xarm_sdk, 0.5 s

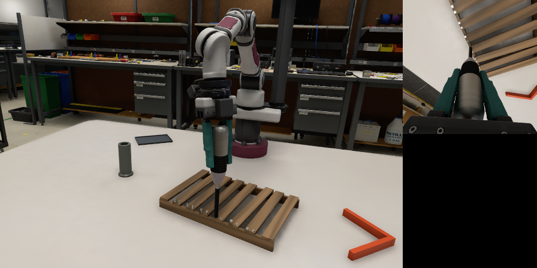R 544 10 177, 12 13 -98, -73 69 0, 36. Camera 1126 136 428, -91 -27 -31, -29 96 3
arm.set_servo_cartesian([544.3, 9.6, 176.6, 179.7, 10.4, -133.4])
arm.set_gripper_position(380)

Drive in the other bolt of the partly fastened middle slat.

arm.set_servo_cartesian([524.5, 29.0, 176.7, 190.8, 10.9, -131.5])
arm.set_gripper_position(274)
